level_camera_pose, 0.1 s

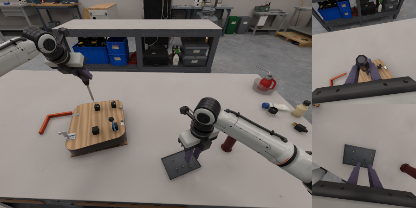R 144 527 280, 0 100 0, 92 0 40, 30. L -334 330 582, 2 80 60, 100 0 -4, 31. Base. Camera 596, 0 66 76, 100 0 0
R536632320500600500592500540030 L416583395502580560600500496031 B500500500

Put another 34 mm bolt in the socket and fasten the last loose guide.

R536634320 L416583396502580560600500496021
